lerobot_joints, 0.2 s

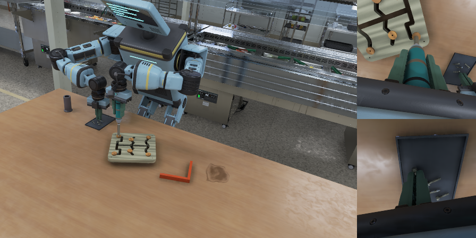R joints 105 40 -97 124 -109 83 -105, 383 -142 16, 0 0 -100, -19 98 0, 3. L joints 124 24 -88 97 94 -93 72, 508 78 176, 1 0 -100, 0 -100 0, 30. Torso joints 372. Base. Camera 1470 762 838, -81 -32 -50, -42 90 11
{"right_j1.pos": 104.8, "right_j2.pos": 40.0, "right_j3.pos": -96.6, "right_j4.pos": 124.4, "right_j5.pos": -108.6, "right_j6.pos": 83.5, "right_j7.pos": -104.6, "right_grip.pos": 2, "left_j1.pos": 123.9, "left_j2.pos": 24.4, "left_j3.pos": -88.5, "left_j4.pos": 96.5, "left_j5.pos": 93.9, "left_j6.pos": -92.5, "left_j7.pos": 72.1, "left_grip.pos": 27, "t1.pos": 371.6, "forward.pos": 0.0, "left.pos": 0.0, "turn_left.pos": 0.0}

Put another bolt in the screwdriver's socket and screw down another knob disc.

{"right_j1.pos": 105.4, "right_j2.pos": 40.1, "right_j3.pos": -96.1, "right_j4.pos": 124.8, "right_j5.pos": -107.8, "right_j6.pos": 84.0, "right_j7.pos": -104.5, "right_grip.pos": 0, "left_j1.pos": 123.6, "left_j2.pos": 24.3, "left_j3.pos": -88.7, "left_j4.pos": 96.4, "left_j5.pos": 93.8, "left_j6.pos": -92.4, "left_j7.pos": 72.0, "left_grip.pos": 1, "t1.pos": 371.4, "forward.pos": 0.1, "left.pos": -0.1, "turn_left.pos": 0.0}
